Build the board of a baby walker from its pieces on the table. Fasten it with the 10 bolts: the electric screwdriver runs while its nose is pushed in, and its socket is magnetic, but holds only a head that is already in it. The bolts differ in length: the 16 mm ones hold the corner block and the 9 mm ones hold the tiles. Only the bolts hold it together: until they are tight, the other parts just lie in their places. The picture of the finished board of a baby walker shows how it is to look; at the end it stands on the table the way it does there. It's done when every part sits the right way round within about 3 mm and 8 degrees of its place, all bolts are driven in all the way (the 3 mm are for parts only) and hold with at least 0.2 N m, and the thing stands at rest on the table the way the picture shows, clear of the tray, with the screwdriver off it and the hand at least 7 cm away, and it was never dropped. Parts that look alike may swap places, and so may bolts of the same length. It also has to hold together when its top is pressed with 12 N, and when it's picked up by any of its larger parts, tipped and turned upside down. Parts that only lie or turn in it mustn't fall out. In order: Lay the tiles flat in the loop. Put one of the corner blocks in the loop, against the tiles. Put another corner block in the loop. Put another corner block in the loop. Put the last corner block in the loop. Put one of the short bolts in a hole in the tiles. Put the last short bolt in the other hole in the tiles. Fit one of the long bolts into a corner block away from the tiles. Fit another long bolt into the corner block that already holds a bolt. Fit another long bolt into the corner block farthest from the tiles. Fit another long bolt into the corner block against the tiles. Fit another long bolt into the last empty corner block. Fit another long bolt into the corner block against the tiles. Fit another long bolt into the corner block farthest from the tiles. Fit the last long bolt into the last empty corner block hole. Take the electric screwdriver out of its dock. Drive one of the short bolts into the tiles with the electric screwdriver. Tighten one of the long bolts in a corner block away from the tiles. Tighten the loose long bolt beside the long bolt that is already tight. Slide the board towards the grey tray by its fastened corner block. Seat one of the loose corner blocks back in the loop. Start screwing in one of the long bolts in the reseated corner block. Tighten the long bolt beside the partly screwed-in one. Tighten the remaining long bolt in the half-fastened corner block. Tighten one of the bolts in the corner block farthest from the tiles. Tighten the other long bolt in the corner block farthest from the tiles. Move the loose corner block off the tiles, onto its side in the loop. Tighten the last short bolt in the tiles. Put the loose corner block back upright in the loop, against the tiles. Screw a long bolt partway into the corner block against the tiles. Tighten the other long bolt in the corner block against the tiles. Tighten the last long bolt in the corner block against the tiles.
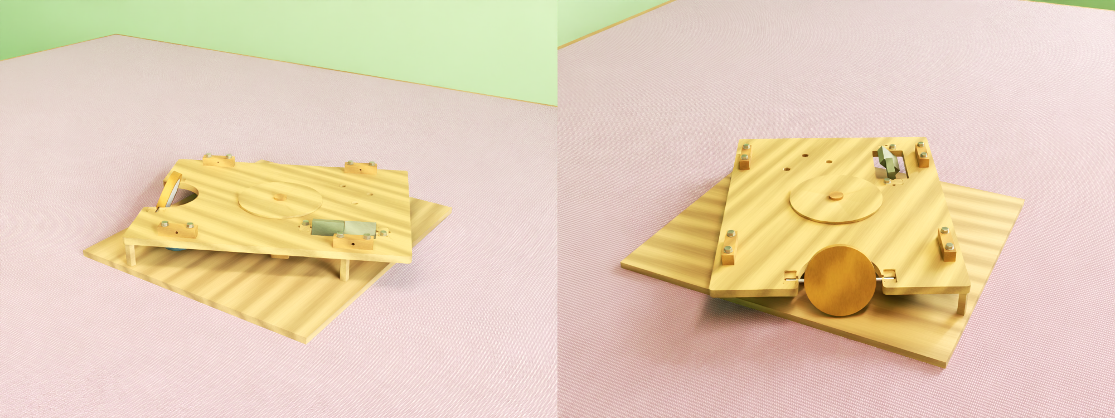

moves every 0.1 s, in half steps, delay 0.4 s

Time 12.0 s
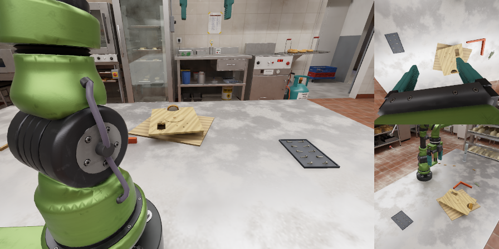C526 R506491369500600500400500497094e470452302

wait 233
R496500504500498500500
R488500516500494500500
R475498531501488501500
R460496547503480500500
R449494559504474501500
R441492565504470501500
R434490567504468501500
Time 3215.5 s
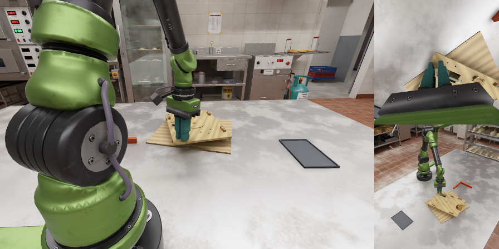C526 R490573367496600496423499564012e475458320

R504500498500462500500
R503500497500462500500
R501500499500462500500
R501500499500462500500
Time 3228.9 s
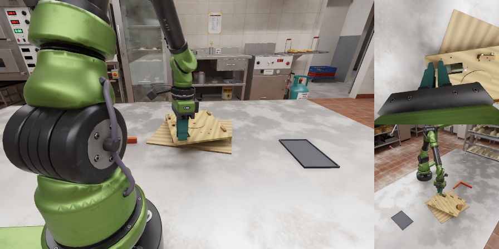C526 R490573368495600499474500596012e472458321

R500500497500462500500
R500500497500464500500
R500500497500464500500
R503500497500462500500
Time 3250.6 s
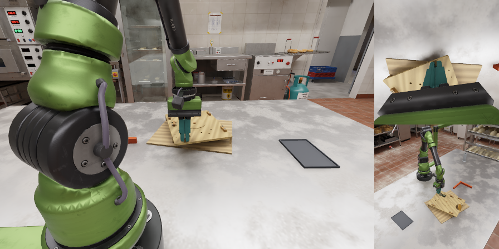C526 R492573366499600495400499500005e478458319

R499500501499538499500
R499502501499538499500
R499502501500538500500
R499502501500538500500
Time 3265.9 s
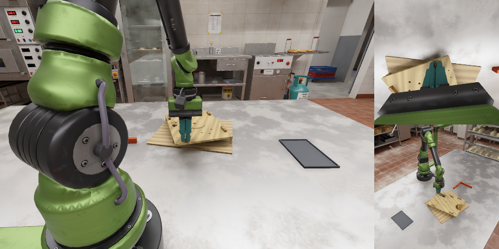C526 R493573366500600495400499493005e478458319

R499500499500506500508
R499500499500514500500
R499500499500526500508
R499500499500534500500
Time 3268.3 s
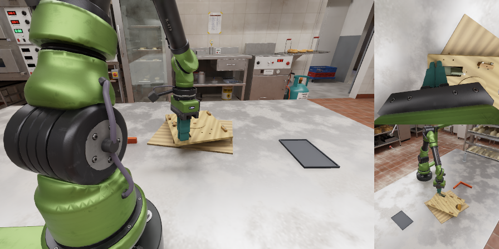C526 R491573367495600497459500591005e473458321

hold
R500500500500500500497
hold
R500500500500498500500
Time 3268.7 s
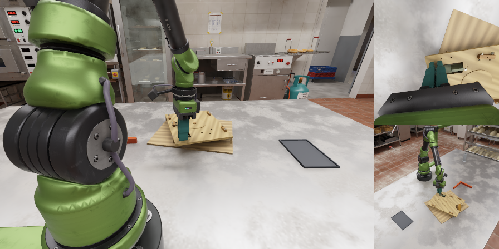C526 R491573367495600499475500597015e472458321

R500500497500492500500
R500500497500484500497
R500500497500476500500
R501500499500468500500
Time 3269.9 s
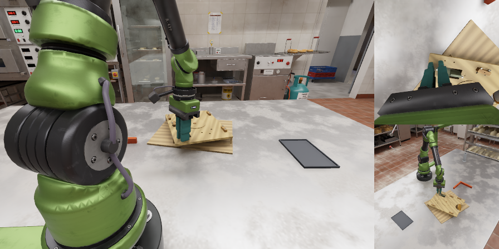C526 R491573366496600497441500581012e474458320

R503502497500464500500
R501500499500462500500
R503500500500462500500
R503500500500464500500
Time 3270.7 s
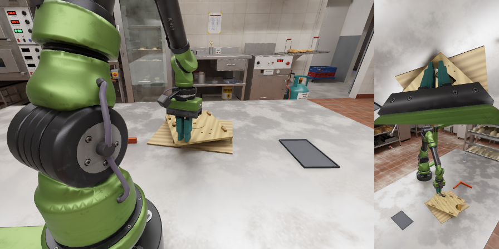C526 R492573366498600495408500540012e476457319

R501500499500470500500
R503500500500478500500
R501500501500488500500
hold
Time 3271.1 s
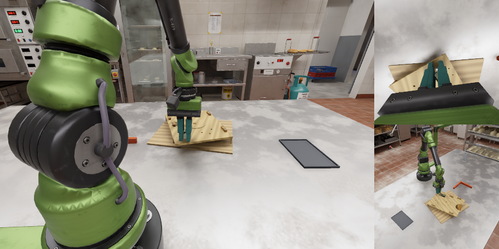C526 R493573366499600495400500510012e477458319

hold
hold
hold
hold
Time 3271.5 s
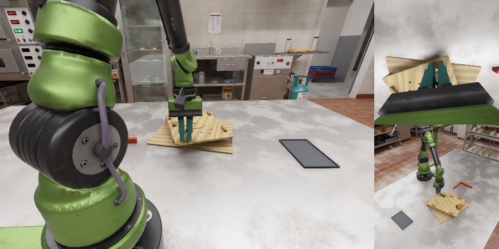C526 R493573365500600495400500492012e478458319

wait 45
R500500500500500500497
R500500500500500500508
hold
hold
R500500500500500500497
hold
R500500500500500500497
hold
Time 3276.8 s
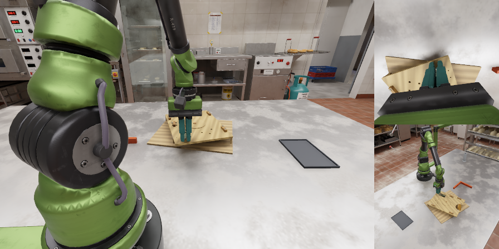C526 R493573366500600495400500492008e478458319

hold
R500502500500500500497
hold
hold
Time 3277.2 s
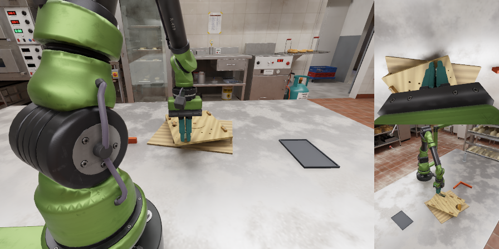C526 R493573366500600495400500492005e478458319

R499500499500500500508
R499500499500500500508
hold
R501500499
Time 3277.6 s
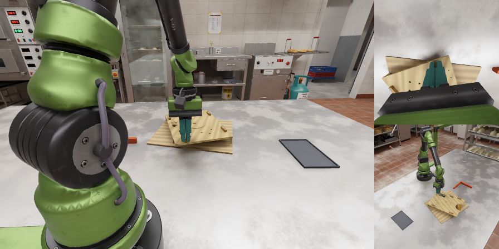C526 R493573366500600495400500492005e478458319

hold
R501500499500504500500
R499500499500512500500
R499500499500524500500
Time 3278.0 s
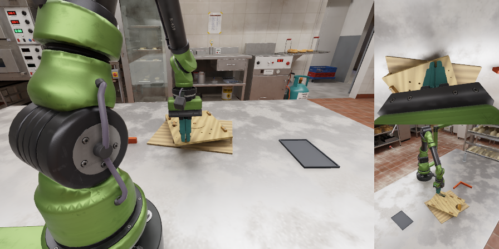C526 R493573366501600495400500493005e478458319

R499500499497532500500
R499500499497536500500
R499500501500538500500
R499500501500540500500
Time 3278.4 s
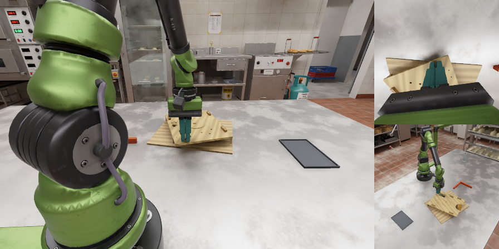C526 R493573366500600495400500498005e478457318

R499500501500538500500
R499500501500538500500
R499498501501538499500
R499498501500538497500
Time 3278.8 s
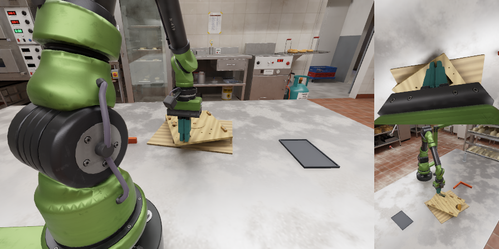C526 R492573366498600495403500525005e477458319

R497498503500538500500
R497498503500538500500
R497498503500536500500
R497498503500536500500
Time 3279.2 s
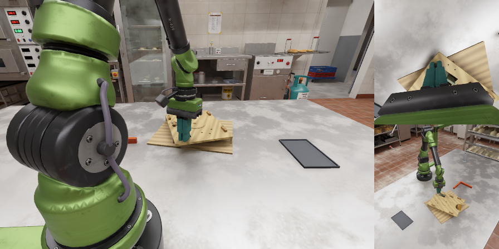C526 R492573366497600496414500551005e476458319

R497498503500538500500
R497500503501538499500
R497500503501538499500
R497500503501536501500
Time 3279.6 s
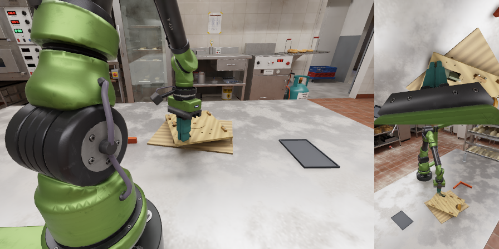C526 R491573366496600496431500573005e475458320

R499500501501534501500
R500502503500528500500
R501502501500520500514
R500502500500510500507
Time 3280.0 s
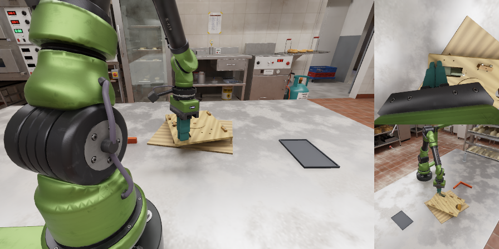C526 R491573367496600497454501589005e473457320

hold
hold
hold
hold
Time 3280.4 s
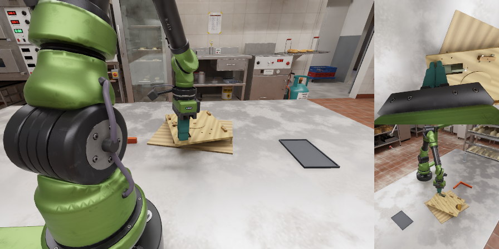C526 R491573367495600499472500596005e473457320

R500500500500498500500
R501500501500490500500
R503498500500482500500
R501500499500472500500
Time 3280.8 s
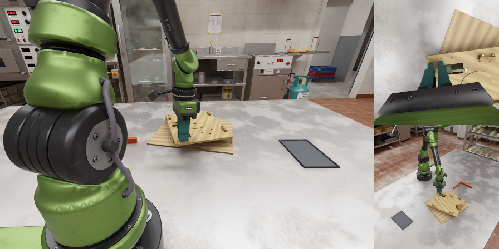C526 R491573367495600499472500596012e473457321

R500500497500464500500
R503500497500462500500
R503498497500462500500
R501498499500462500500
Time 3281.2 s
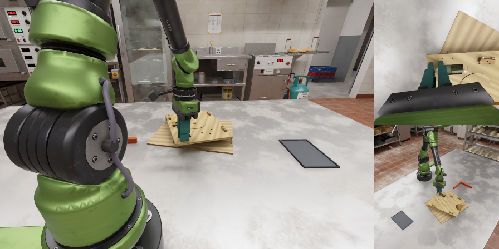C526 R491573367495600498463500593012e473458321

R501500499500464500500
R501500499500464500500
R501500499500462500500
R503500497500462500500
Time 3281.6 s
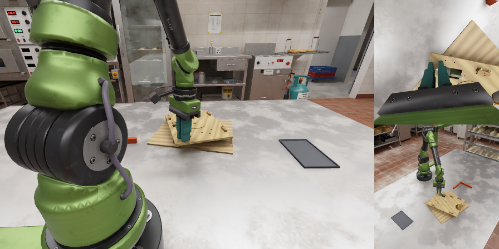C526 R491573366496600497439500579012e474458320

R503502497500462500500
R503502497500462500500
R503500497500464500500
R501500499500464500500
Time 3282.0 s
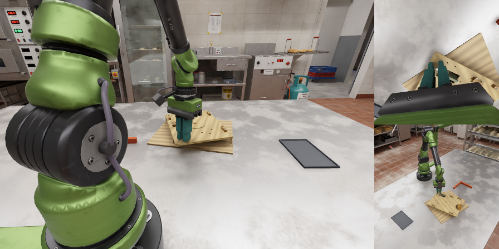C526 R492573366497600496419500559012e475458320

R503500500500462500500
R503500500500462500500
R503498500500464500500
R504498498500464500500
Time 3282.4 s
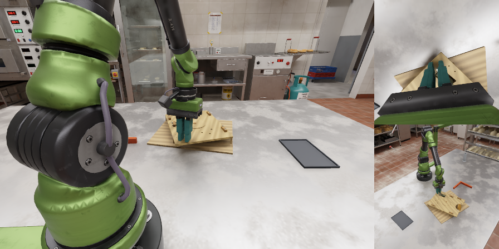C526 R492573365498600495406500535012e476458319

R506500500500464500500
R503500500500472500500
R501500501500482500500
R500500500500490500500
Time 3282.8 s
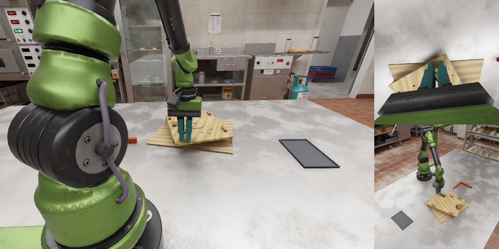C526 R493573365499600495400500508012e477458319

hold
hold
hold
hold
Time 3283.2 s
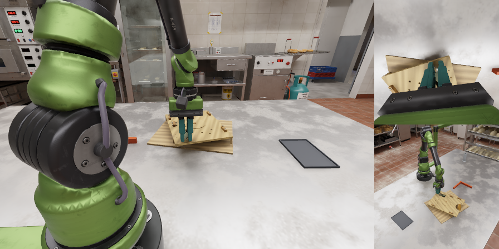C526 R493573365500600495401500489012e477458319

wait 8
R500500500500500500497
R500500500500500500508
hold
hold
hold
R500500500500500500497
hold
hold
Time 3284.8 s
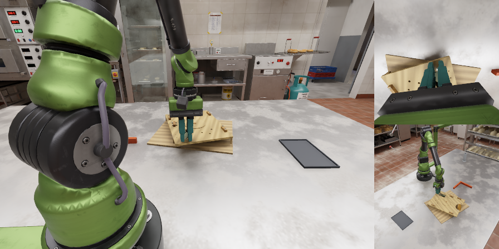C526 R493573365500600495401500489010e477458319

R500500500500500500508
R501500501500500500497
hold
hold
R501500499500500500497
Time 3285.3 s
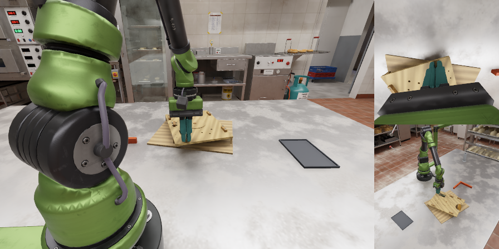C526 R493573365500600495401500488005e477458319

R500500500
hold
hold
hold
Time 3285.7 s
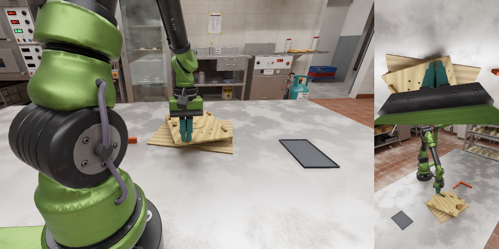C526 R493573366500600495401499488005e478458319

R500500500500500500508
hold
hold
hold
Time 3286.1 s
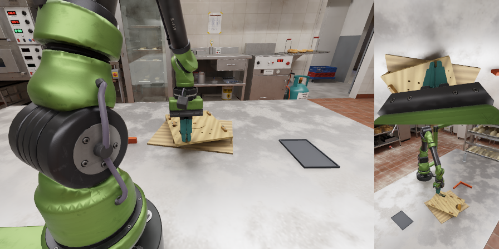C526 R493573365500600495401499488005e478458319

R500500500500502500500
R500500500500508500500
R499500499500516497500
R499502499500526497500
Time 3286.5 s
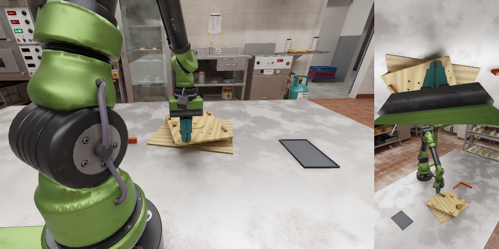C526 R493573365500600495401499488005e478458319

R496502499500534500500
R496502499499538501500
R497500500500538500500
R497500500500536500500
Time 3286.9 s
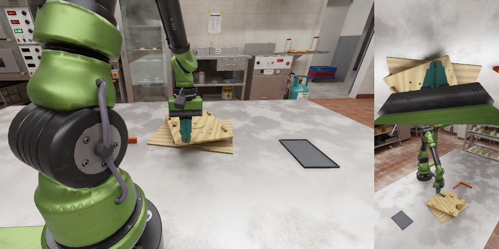C526 R493573365501600495400501496005e477458319

R497502500500536500500
R497500500500538500500
R497500500500538500500
R497500503500538500500
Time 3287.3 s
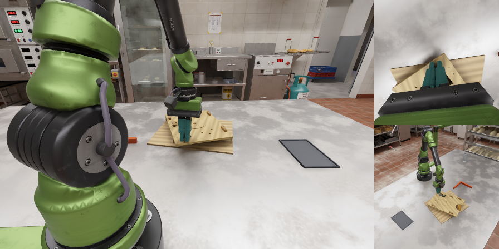C526 R492573365499600495403500524005e476458319

R497500503500538500500
R499500504500536500500
R500498503500536500500
R500498503500538500500
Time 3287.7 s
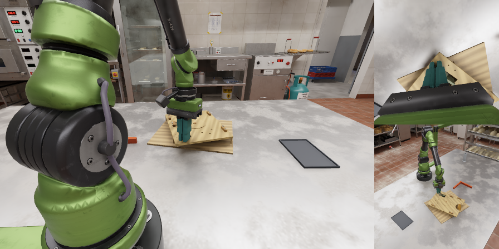C526 R492573366497600495413500549005e475457320

R499498504500538500500
R497500503500536500500
R497500503500536500500
R497500503500538500500
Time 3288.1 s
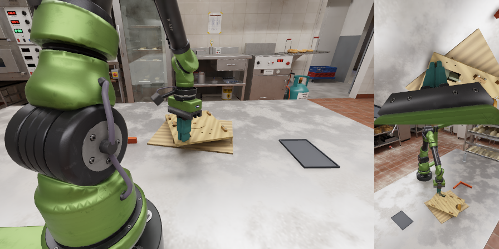C526 R491573366496600496430500571005e474458320

R497500503500538500500
R499500501500530500500
R499500501500522500514
R499500501500512500507
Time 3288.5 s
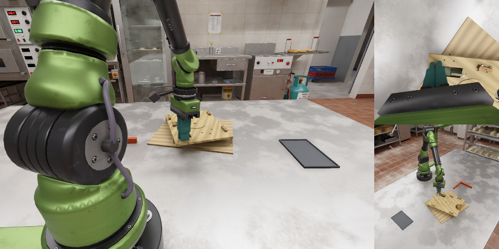C526 R491573367495600497452501588005e473458321

hold
hold
hold
hold
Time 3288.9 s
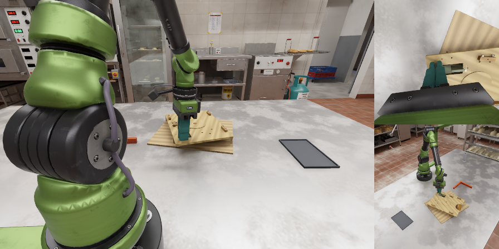C526 R491573367495600498471501596005e472458321

hold
R500500500500494500500
R500500500500484500500
R500500497500474500500
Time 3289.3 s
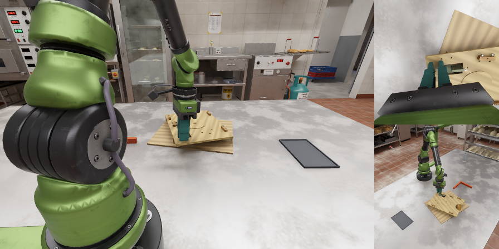C526 R491573367495600498472501596012e472458321

R501500496500466500500
R501500496500464500500
R501500496500462500500
R501500496500462500500
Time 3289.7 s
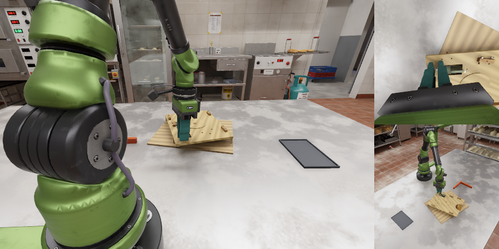C526 R491573367495600497464501593012e472458321

R503500497500464500500
R501500499500464500500
R500500500500462500500
R503500500500462500500
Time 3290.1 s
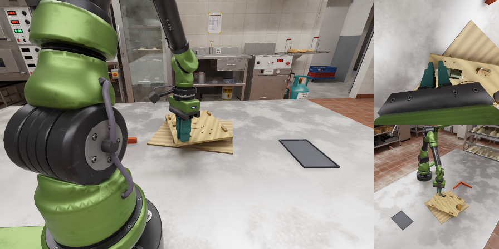C526 R491573366496600496443501582012e473458321

R503502500500462500500
R504500498500462500500
R506500497500462500500
R503500497500464500500
